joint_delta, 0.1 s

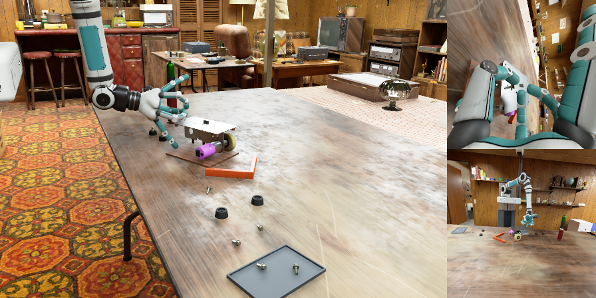R joints -47 64 106 -119 71 -119, 603 275 127, 95 -20 -24, -11 -93 34, 20, tips 0 -19 132, 113 -36 129, 11 14 133, -11 15 133, -112 -36 129. Torso joints 755. Base. Camera 230 -858 437, 38 86 -35, 92 -40 0

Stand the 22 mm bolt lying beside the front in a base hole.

R497489510503500499505t500498500i499500500m502503500r498502500l498499499 B500500500
